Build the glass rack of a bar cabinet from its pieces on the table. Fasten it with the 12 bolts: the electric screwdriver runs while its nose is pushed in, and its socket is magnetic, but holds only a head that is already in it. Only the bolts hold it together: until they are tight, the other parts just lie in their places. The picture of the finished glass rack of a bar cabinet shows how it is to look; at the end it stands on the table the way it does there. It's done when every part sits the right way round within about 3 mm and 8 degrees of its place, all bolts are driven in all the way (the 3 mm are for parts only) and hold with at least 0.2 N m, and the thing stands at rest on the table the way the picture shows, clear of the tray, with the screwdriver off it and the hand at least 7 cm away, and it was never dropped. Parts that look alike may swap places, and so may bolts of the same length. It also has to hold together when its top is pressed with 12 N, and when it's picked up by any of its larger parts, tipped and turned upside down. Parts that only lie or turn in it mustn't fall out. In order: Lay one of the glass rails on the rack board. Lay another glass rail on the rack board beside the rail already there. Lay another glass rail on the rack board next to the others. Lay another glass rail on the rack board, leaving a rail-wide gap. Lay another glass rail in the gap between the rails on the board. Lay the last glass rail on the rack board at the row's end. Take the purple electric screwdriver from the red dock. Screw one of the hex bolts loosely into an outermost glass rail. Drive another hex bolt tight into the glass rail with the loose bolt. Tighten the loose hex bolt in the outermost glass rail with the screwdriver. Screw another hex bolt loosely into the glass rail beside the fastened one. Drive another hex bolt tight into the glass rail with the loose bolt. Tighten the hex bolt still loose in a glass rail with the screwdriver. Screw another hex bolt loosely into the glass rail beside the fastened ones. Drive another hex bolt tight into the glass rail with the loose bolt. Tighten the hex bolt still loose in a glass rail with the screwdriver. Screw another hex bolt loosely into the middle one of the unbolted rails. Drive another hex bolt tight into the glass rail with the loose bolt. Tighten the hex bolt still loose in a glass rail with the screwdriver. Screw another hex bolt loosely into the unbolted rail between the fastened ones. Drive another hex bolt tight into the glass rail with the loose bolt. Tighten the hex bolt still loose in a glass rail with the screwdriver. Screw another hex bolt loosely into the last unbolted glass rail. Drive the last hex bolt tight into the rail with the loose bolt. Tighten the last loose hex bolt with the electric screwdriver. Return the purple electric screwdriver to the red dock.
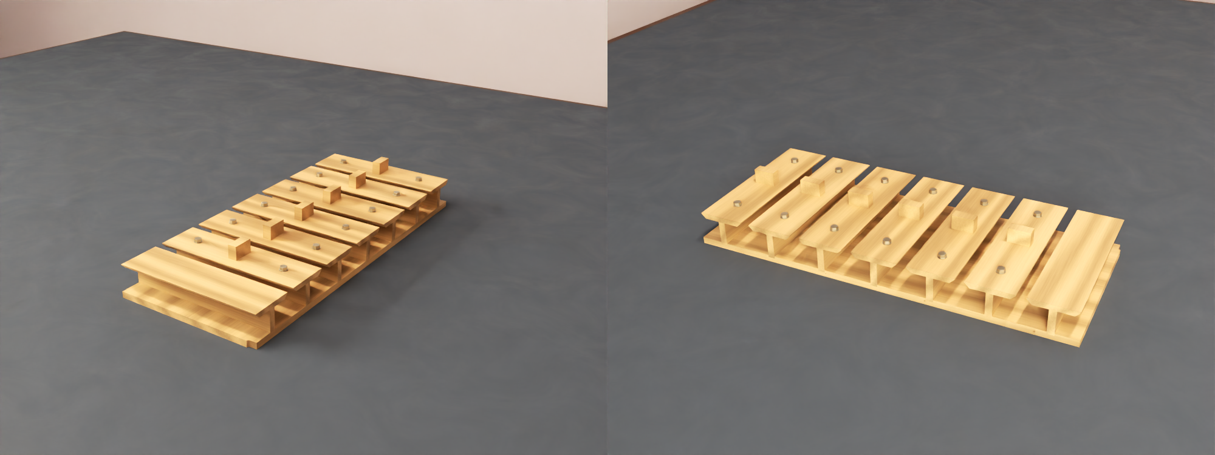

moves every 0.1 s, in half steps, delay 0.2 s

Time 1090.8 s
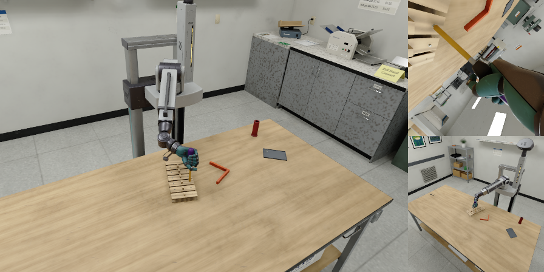C533 R503721516535511407591521537000t536564603i519531574m505529574r492526568l480528566e460698575

Rl503501486
hold
hold
hold
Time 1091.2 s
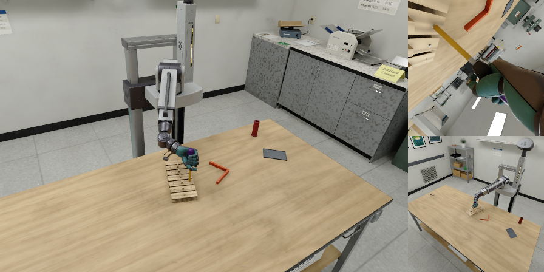C533 R503721516535511407591521537000t536564603i519531574m505529574r492526568l480528566e460698575

hold
Rl502501486
hold
Rr500501496
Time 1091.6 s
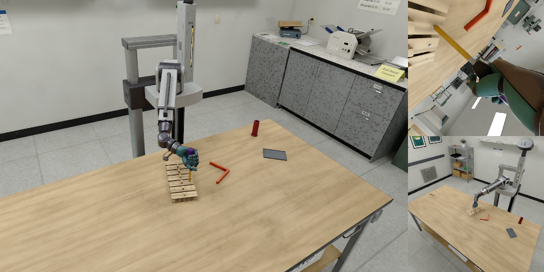C533 R503721516535511407591521537000t536564603i519531574m505529574r492526568l480528566e460698575

hold
hold
hold
hold
